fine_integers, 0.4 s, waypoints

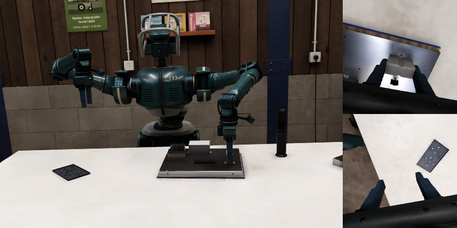R 390 -298 1017, 0 0 -100, 100 0 0, 66. L 545 301 823, -1 0 -100, 100 -5 -1, 53. Base. Camera 1863 202 1279, -97 -9 -21, -8 100 -5
38953,-29842,101745,22207,22189,34,6643,54534,30128,82269,-22735,-21618,96,5293,0,0,0

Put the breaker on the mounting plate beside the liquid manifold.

39018,-29837,101697,22239,22283,166,6643,54621,30085,82070,-22865,-21536,133,6593,-1,4,-1
